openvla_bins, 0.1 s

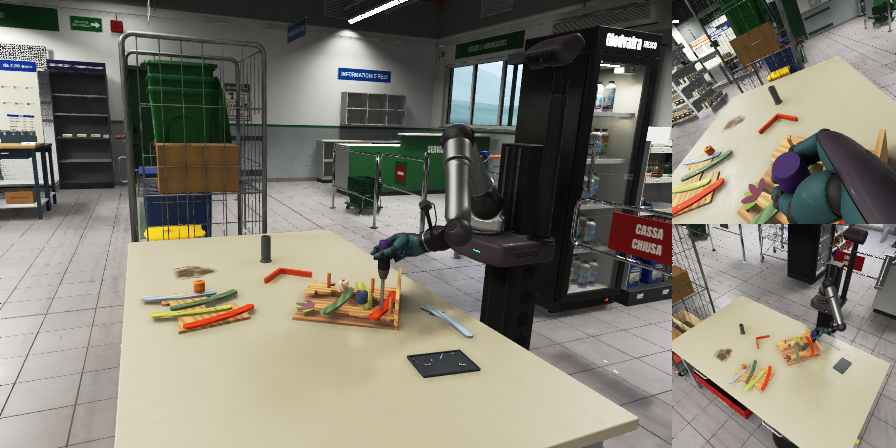R 117 89 1321, -87 49 -1, -13 -21 97, 1, tips 16 42 122, 23 58 125, 6 57 124, -10 44 56, -22 42 51. Base. Camera 573, 3 -98 -22

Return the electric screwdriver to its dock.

128 128 128 128 128 128 0 128 128 128 128 128 128 128 128 128 128 128 128 128 128 128 128 128 128
